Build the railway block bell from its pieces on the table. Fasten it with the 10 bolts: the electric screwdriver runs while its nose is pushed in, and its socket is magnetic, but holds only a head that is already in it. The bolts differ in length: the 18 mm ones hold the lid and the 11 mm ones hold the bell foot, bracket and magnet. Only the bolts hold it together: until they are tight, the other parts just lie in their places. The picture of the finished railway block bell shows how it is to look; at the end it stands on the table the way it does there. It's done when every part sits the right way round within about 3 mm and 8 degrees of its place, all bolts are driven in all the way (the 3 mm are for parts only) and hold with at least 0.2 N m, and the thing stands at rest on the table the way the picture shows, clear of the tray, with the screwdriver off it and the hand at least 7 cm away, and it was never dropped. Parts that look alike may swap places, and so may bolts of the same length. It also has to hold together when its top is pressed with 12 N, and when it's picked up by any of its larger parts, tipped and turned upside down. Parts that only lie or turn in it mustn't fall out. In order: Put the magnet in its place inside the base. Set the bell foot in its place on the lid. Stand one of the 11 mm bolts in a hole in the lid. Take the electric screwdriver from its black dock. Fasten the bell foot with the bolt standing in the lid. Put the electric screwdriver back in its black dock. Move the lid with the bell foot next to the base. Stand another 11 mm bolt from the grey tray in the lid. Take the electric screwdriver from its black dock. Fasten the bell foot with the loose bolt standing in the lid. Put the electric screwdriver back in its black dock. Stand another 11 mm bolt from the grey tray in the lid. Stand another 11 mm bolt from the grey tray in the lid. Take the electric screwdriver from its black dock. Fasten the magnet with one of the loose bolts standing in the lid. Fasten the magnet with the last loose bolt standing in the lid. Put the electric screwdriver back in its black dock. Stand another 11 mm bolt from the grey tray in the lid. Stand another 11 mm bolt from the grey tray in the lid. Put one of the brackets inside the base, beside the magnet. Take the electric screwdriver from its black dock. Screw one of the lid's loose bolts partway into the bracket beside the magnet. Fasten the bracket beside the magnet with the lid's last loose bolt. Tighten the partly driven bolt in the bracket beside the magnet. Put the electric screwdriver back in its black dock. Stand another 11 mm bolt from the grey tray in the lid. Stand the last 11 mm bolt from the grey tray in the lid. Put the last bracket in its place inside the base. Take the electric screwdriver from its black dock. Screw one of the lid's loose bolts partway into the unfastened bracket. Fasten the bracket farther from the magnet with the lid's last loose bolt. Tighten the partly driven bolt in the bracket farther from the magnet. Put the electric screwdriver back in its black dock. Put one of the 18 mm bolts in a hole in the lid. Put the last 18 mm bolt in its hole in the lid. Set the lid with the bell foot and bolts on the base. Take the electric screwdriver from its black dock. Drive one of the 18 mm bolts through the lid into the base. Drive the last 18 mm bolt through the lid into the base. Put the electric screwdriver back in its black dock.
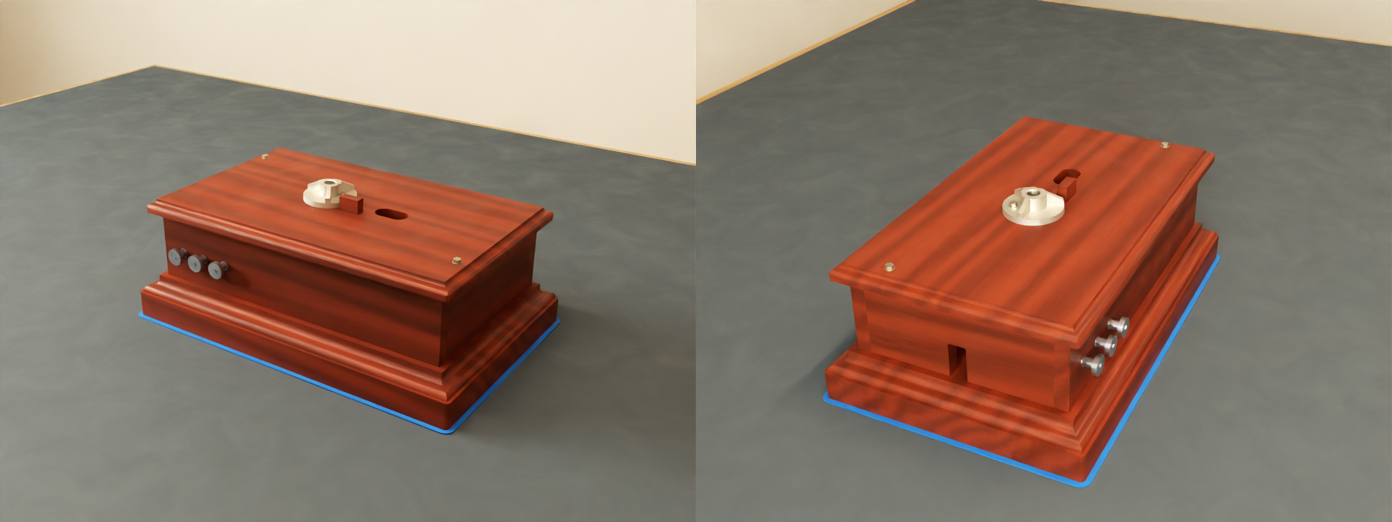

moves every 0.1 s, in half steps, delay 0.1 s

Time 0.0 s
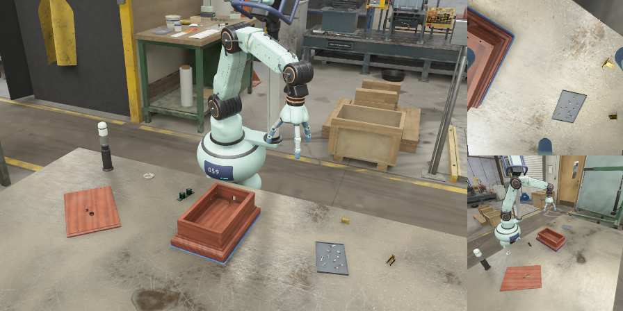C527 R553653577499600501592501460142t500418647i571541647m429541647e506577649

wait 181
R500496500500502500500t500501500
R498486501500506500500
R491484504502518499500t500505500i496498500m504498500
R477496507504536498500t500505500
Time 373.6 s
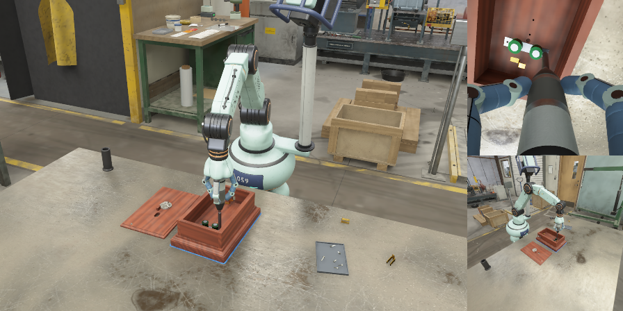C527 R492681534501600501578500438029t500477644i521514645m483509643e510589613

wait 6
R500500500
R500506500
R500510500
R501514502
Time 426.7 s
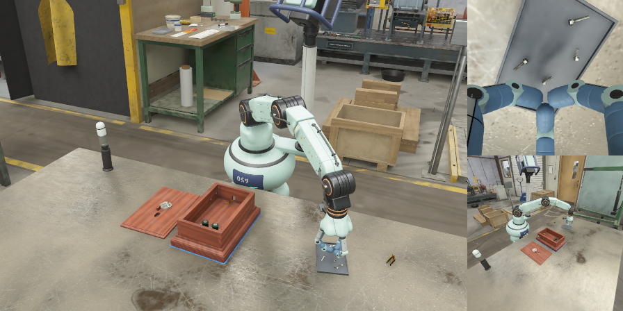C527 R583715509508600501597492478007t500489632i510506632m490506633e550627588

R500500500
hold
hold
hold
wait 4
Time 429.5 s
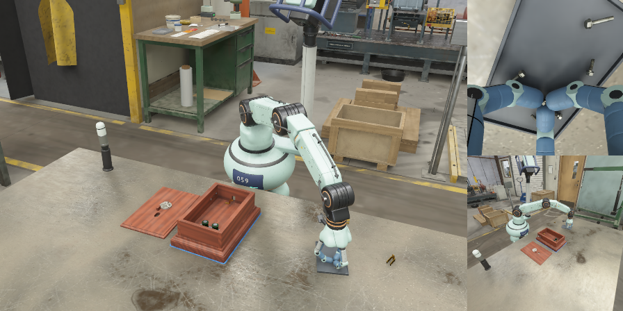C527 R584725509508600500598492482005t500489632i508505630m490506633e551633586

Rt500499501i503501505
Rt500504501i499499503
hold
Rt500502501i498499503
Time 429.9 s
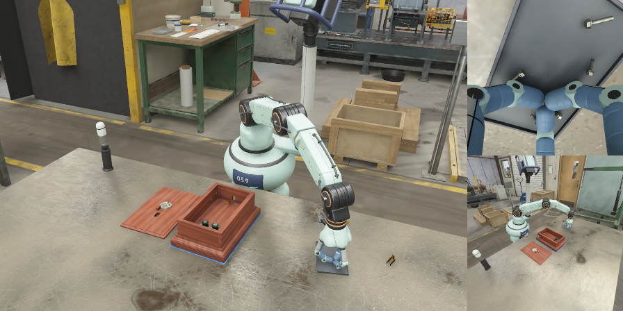C527 R584724509508600500598492482003t500491632i506504630m490506633e551633586

Rt500498500i498499503
hold
R500512500i498498503
Rt500505498i499499499m505497496
Rt500505498i500499500
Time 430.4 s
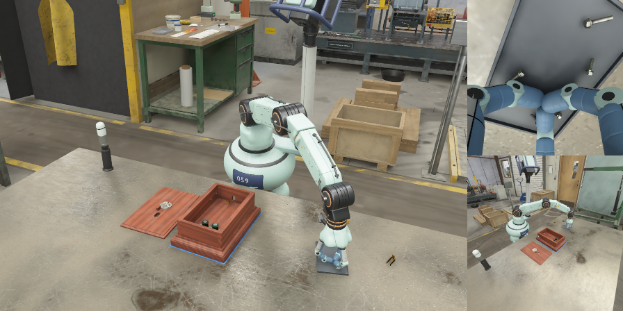C527 R584724509508600500598492482002t500489632i503502630m490506633e551633586

hold
Ri499498500
Rt500504498i498497499m505496497
Rt500505498
Rt500505497i497497498m507495496
Rt500506497i496496498m507495495
R500506500i496496497m508494494
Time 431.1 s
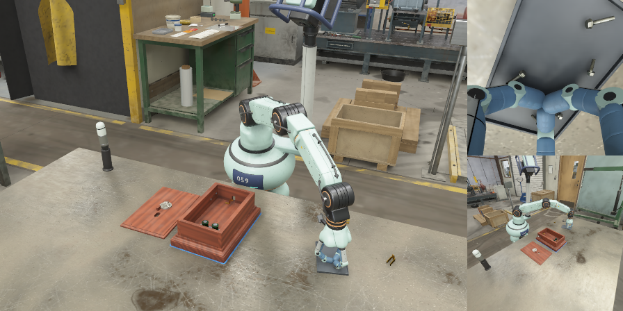C527 R584725509508600500598492482001t500491632i504504629m491506632e551633586

R501496502t500507496i495495497
R499480503502502499500i494495495m509494493
R488462511503512501500t500508495m510493493
R473452522505524502500t500509494i493494494m511493492
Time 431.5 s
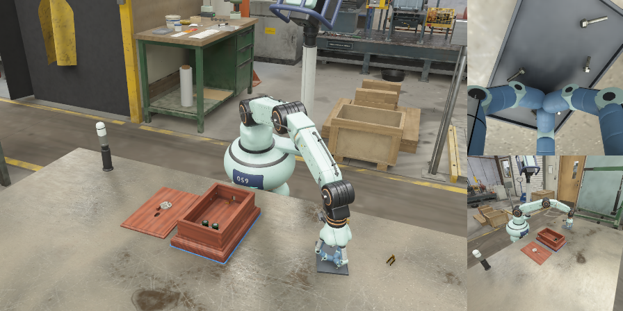C527 R583720510508600500597492478000t500491632i504504630m491506632e550629587

R461444533508530503500i492494493m511493491
R451442540508530503500t500510493i491494492m512492490
R446442545509532504500i490493492m513491490
R445446546509534504500t500511492i490493491m513491489
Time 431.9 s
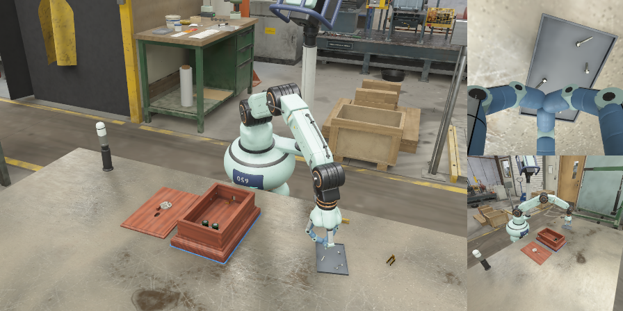C527 R573708519506600504590496456000t500492632i504504630m491506632e544613593

R442448545509534504500i489492490m514491488
R442452545508534507500t500512491i488492489m515490487
R440458546508536507500t500513491
R439462548510538506500
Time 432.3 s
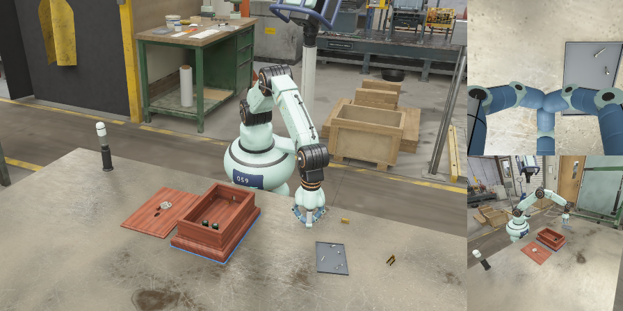C527 R560697529504600508575502434000t500492633i504504631m491506633e536600601

R437466552508538507500
R438470551509538509500
R438474549509540509500m515489486
R438480549507540510500
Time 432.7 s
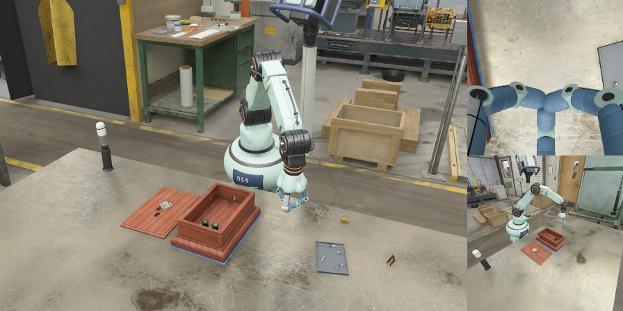C527 R544690542501599513548511413000t500492633i504504631m491506633e530590609

R434484551507540510500
R434486551508540512500t500512490
R437490552508540512500
R438494551507540510500
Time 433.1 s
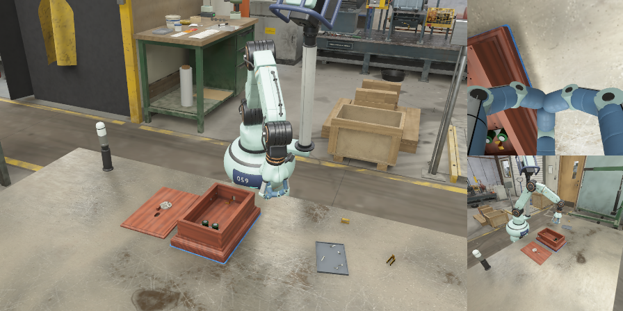C527 R532687552498598517522517404000t500492633i504504631m491506633e524584617

R435496553506540513500
R436500555506538513500
R436502555505538513500
R435502553505538513500
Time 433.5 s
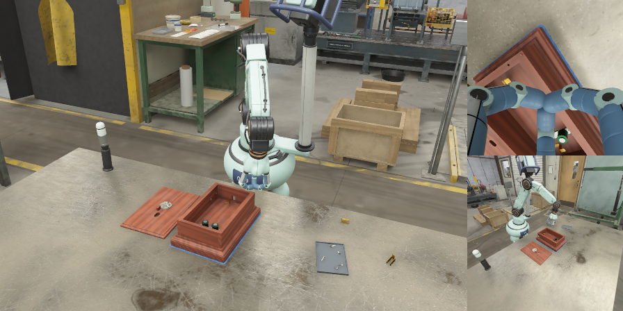C527 R517687564495597522490521403000t500492633i504504631m491506633e520579624

R435504553505536513500
R433506554505536513500
R433506554505536513500
R435510553505532513500
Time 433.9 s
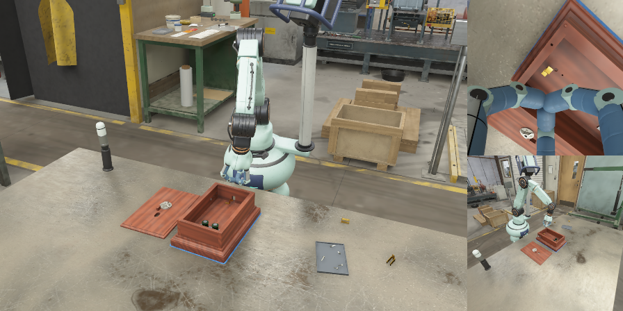C527 R503688576493596526462522410000t500492633i504504631m491506633e516576630

R438512549503530514500
R446512543502528513500
R456514533503522510500m516490486
R466514526503520510500
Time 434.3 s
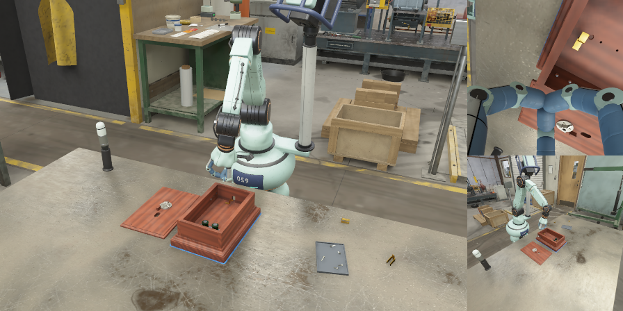C527 R490691586491595530442519421000t500492633i504504631m491506633e513576632

R479514517502516508500
R489512510501510506500
R494508505
hold
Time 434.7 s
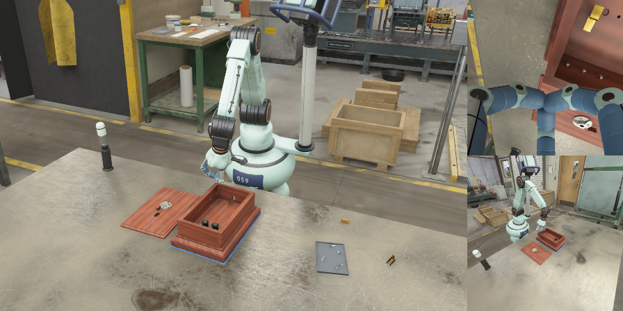C527 R487694589489594531434517427000t500492633i504504631m491506633e512576631

R500500500500500500500
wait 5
R502504499t500510492i490492491m514491488
R504514500t500509493i492493492m512492490
R506520499t500508494i493494493m511493491
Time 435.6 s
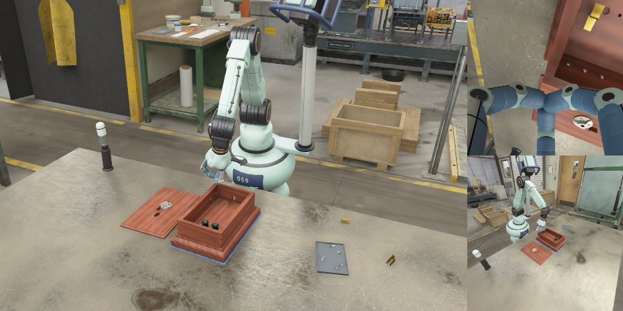C527 R487694589489594531434517427000t500492633i504504631m491506633e512576631

R506520499i494495494m510493492
R506518499t500507495i494495495m509494493
R504516500i495495495
R502512499t500506495m508494493
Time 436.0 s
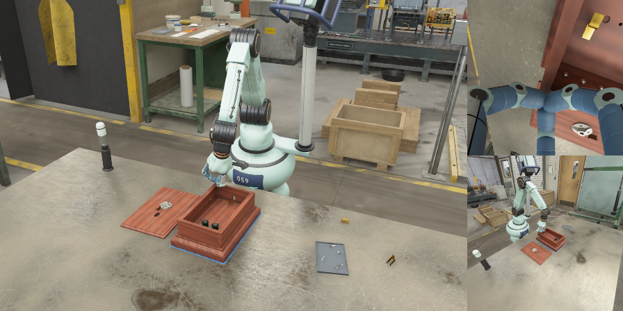C527 R489699589489594532434517427000t500492633i504504631m491506633e512578628

R500506500i495496496
Rt500504497i497497497m505496496
R498502501t500501500i499500500m501499500
Rt500498500i501501500m498501500
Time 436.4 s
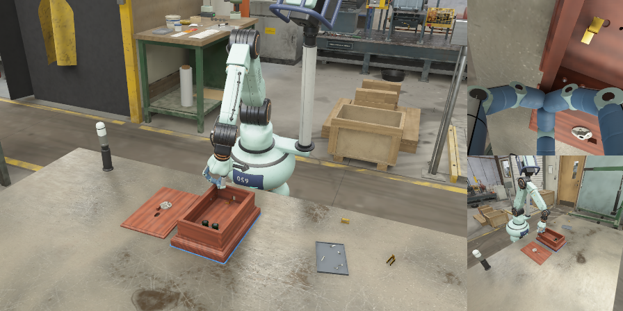C527 R489700589489594531434517427000t500492633i504504631m491506633e511578628

Rt500497500i503502500
Ri504502500m499500500
Ri504502501
Rm500499500
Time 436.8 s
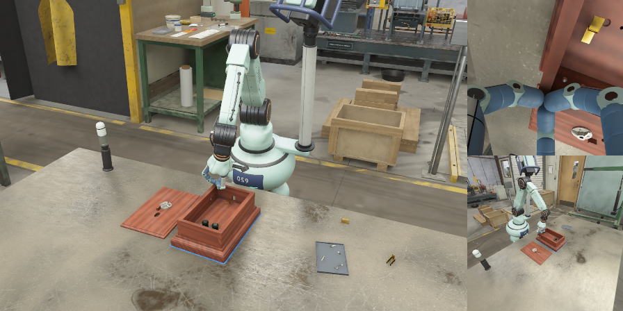C527 R489700589489594532434517427006t500489633i507506631m490507633e511578628

R502500499i502500501
R501500497i502500501
R501500497
R501500497
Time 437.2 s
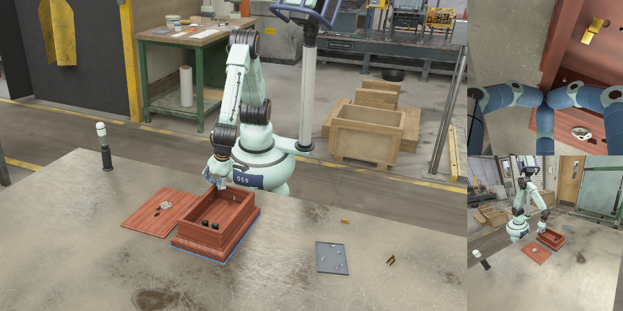C527 R489700589489594532434517427007t500489633i509506632m490506633e511578627

R501500497
hold
hold
R501500497
hold
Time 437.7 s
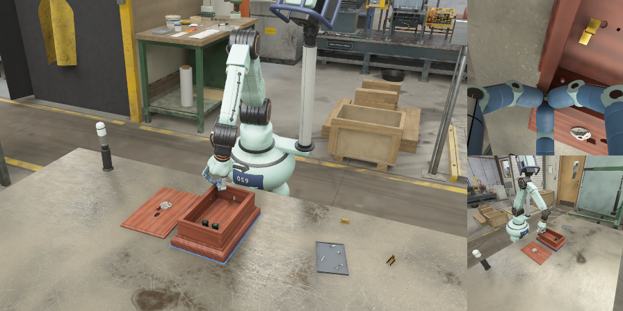C527 R489700588489594532434517427007t500489633i510506632m490506633e511579627

hold
hold
R500502500
hold
hold
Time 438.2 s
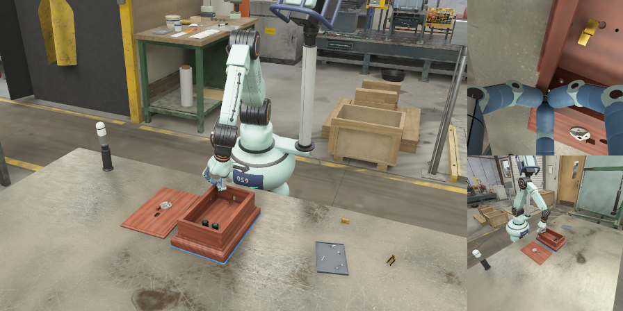C527 R489700588489594531434517427007t500489633i510506632m490506633e511579627

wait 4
R500502500
R500504500
hold
hold
hold
Rm501500500
hold
Rt500505500i496497500m505497500
hold
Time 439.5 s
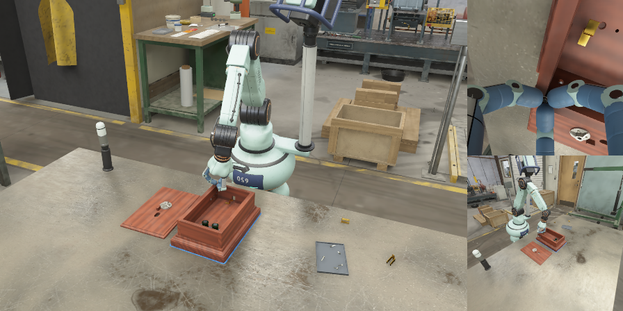C527 R489701588489594531434517427005t500489633i509506632m491505633e511579627

Rt500505500
Rt500500499i499500500m501500500
Rt500502498i497498497m504498497
Rt500503497i495497495m505497495
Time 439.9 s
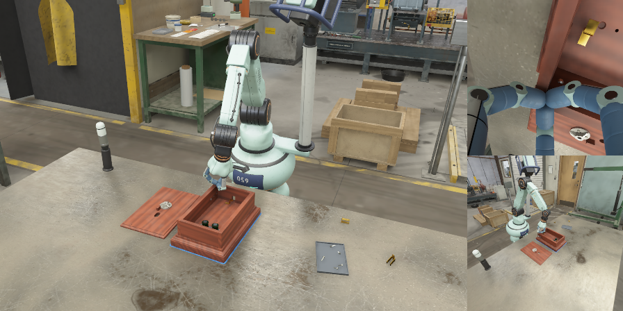C527 R489701588489594531434517426001t500492633i507504633m492504633e511579627

Ri495497496
Rt500504498i494497496m506497496
Rt500505497i494496495m507496495
Ri493496495m508496495
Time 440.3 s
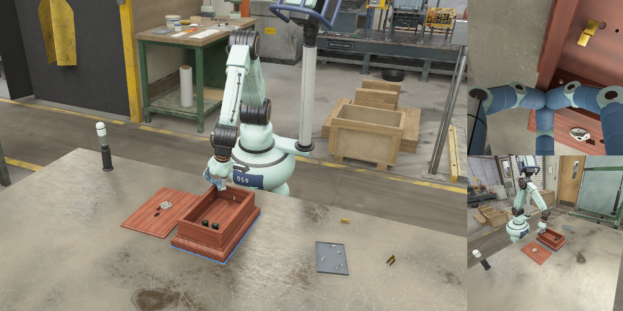C527 R489701588489594531434517427000t500492632i507504632m492504632e511579627

hold
R500498500
R502490499
R502480499t500505497
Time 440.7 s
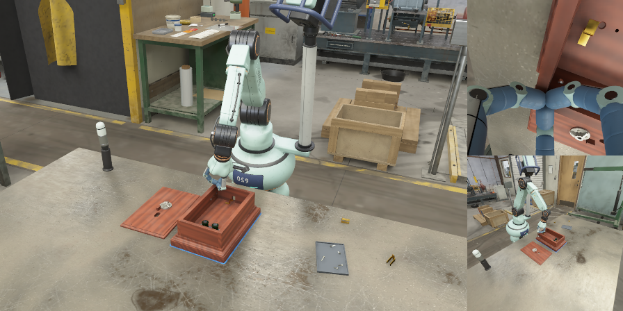C527 R489699588489594532434517427000t500492632i507504633m493504632e512578627

R500468500i493495494
R483470493
R453482479502502499500
R430496468
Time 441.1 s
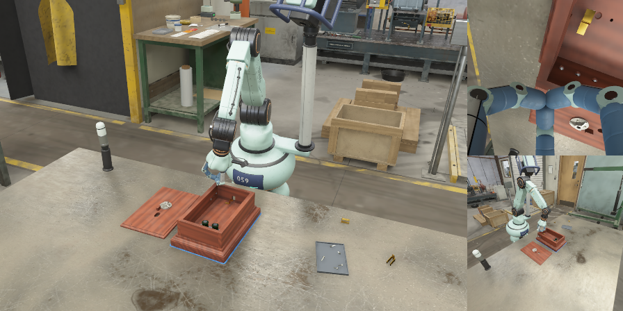C527 R484694586489594532434517427000t500492632i507504633m493504632e511578629

R419510463501502502500
R416518462501502502500
R415522460
R416524462498502501500
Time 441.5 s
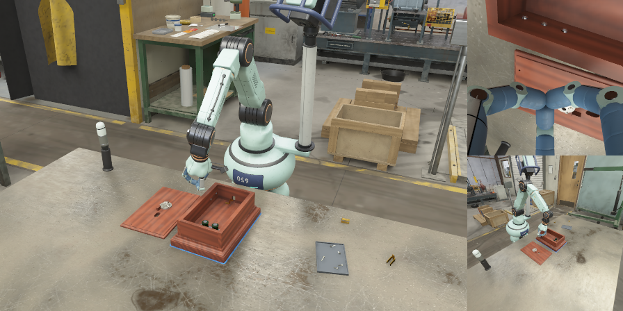C527 R466697577490594533433518428000t500492632i507504633m493504632e502586620

R413524461
R411524462499502503500
R413526465
R418526465501502502500
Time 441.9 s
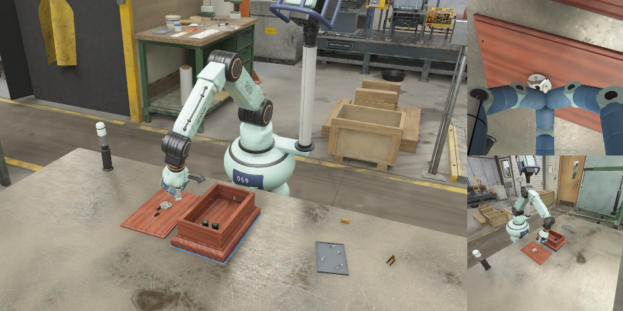C527 R445703568491594533431518430000t500492632i507504633m493504632e492597611

R419524463
R418526461
R420526462498502501500
R424526464
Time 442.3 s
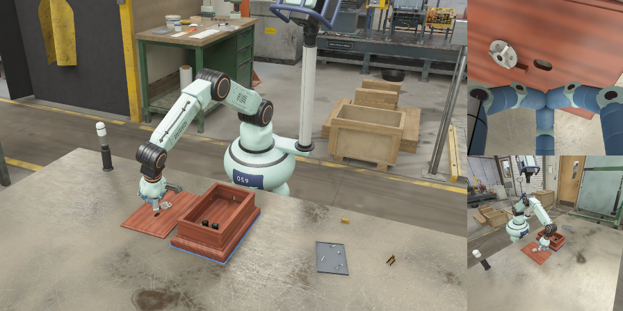C527 R429708561492594534430519431000t500492632i507504633m493504632e481614605

R427526467i493494493
R437524473499500503500
R452524480
R466524486
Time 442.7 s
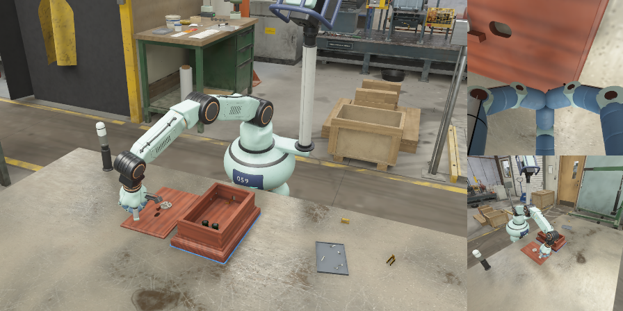C527 R415713555492594533430518431000t500492632i507504633m494504632e473634601

R483522493
R494516496
Rm506496495
hold
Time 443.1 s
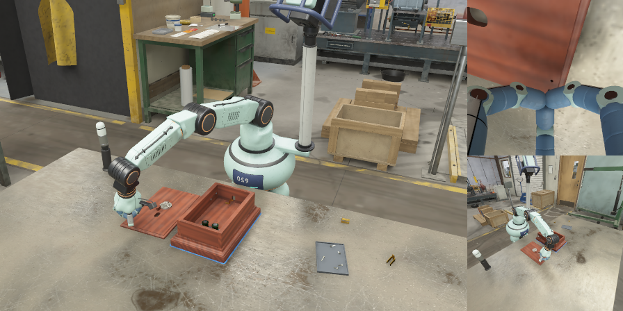C527 R413716554491594533430518431000t500492632i507504633m494504632e471639600

hold
R500500500500502500500
hold
hold
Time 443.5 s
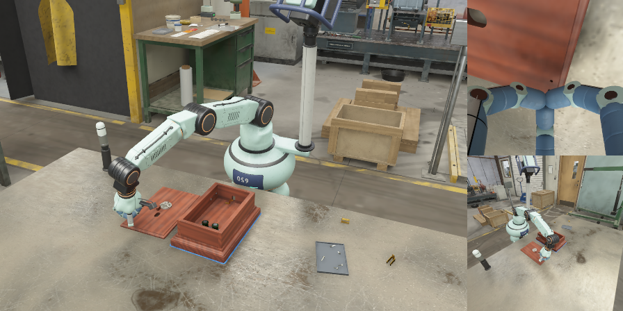C527 R413716554491594533429518432000t500492632i507504633m493504632e471639600

hold
hold
Ri492494493
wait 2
Ri493496494m507496495
R502504499
R503510501
R503514501500498500500
R502510499
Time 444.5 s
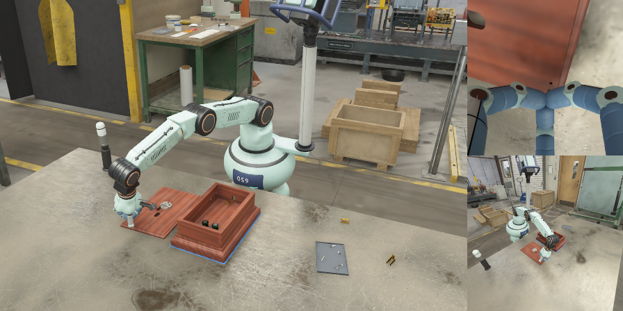C527 R413718554491594533430518431000t500493632i507504633m494504632e471640600

R502506499
hold
hold
hold
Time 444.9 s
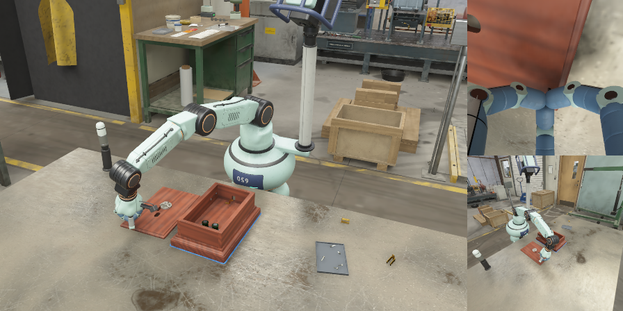C527 R413719554491594533430518431000t500493632i507504633m494504632e471640600

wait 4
R498502501
R498504501
R500506500
hold
R500504500
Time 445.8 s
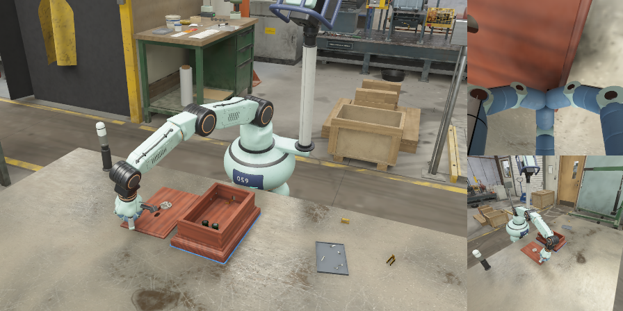C527 R413720554491594533430518431000t500493632i507504633m494504632e471640600

R500504500
hold
R500502500
hold
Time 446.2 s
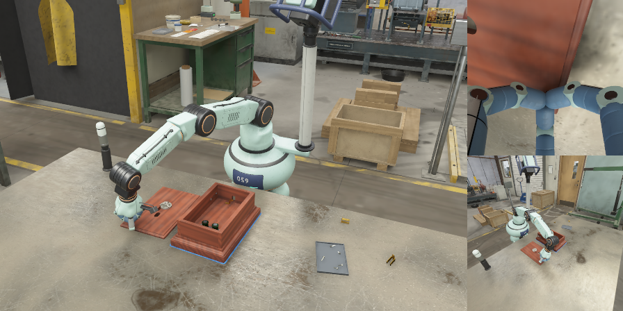C527 R413721554491594533430518431000t500493632i507504633m494504632e471640600

R500504500
hold
hold
hold
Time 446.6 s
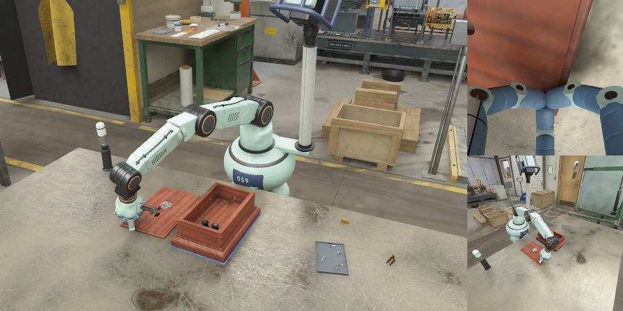C527 R413721554491594533430518431000t500493632i507504633m494504632e471641600

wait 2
Ri494496495m506497495
Rt500502499i497498498m503499498
Rt500499500i501500500m499500500
Rt500497500i503501500m497501500
Rt500495500i505503500m496503500
Rt500495500i505503500m495503500
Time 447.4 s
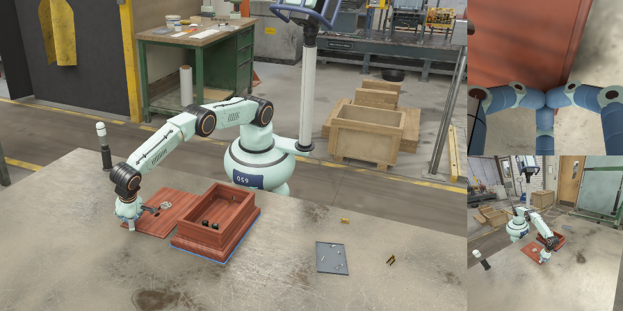C527 R413721554491594533430518431004t500490632i509505633m491505632e471641600

Ri503502500
hold
Rt500496500i503502500m497502500
R500496500t500495500i504502500m496502500
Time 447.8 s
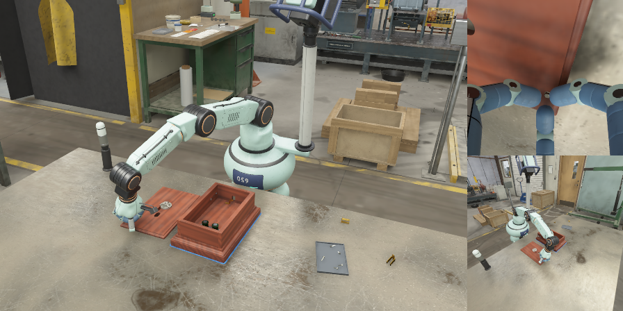C527 R413721554491594533430518431013t500486632i512507633m488507632e471641600

R500494500i503502500
R500494500
hold
hold
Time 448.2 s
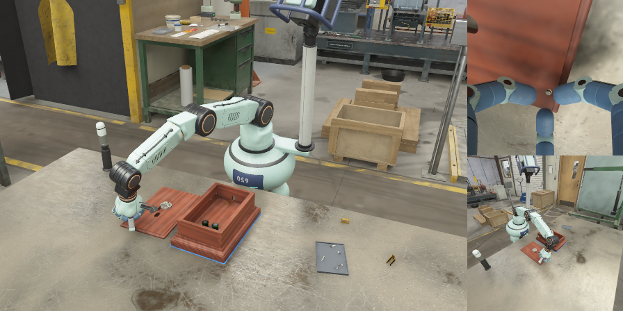C527 R413720554491594533430518431020t500482632i515509633m484509633e471640600

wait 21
R502498499
R506488499
R514474497497500499500
R536460491496500497500
R557454485496498497500
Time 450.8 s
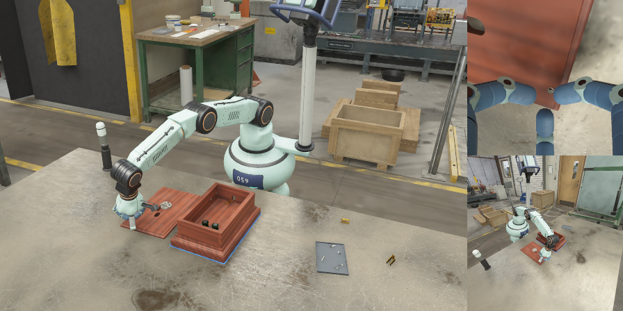C527 R417715553492594532430517431020t500482632i515509633m484509633e474633600

R574450478496498497500
R584450476496498497500t500505501i496497500m504498500
R588452474496498496500
R588454474496498496500t500505500i495497500m504498500
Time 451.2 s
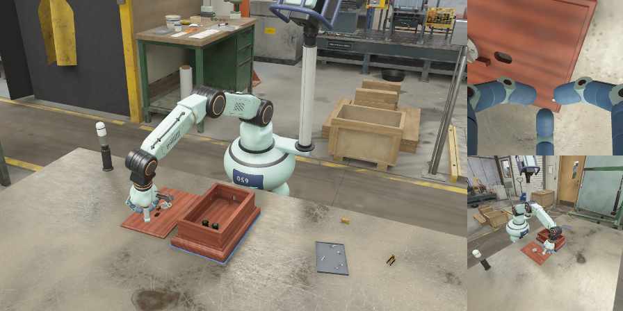C527 R433705549492595529432516429016t500484633i514508633m486508633e484618601

R589458473496498496500t500501499i498499499m502499499
R596462472496498496500t500505497i493496495m507496496
R597466474496498496500t500508495i489494492m511494492
R599468475496498496500t500508495i489494492m511494492
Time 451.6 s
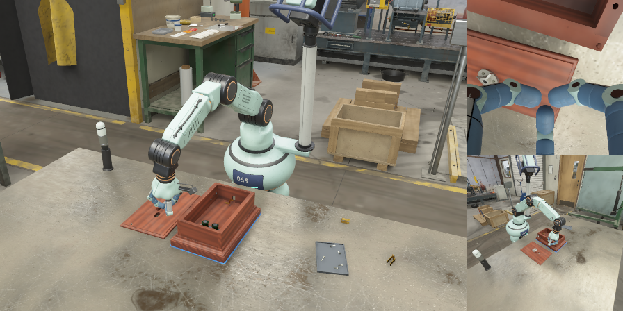C527 R453697542494597525433515427005t500489631i508505630m491505631e494608602

R598470477496498496500t500498502i503502503m497501503
R597472476496498496500t500497503
R597476474494498496500m497502503
R597482474494498496500
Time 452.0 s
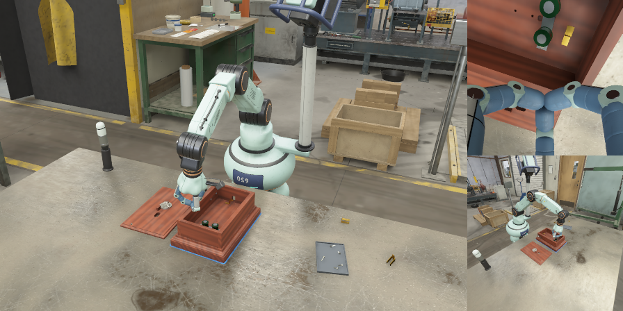C527 R475690537496598521435513425004t500489632i508505631m491505632e504601603

R597484474495498494500
R597488474495498494500
R598494473494498496500
R601500474494498496500
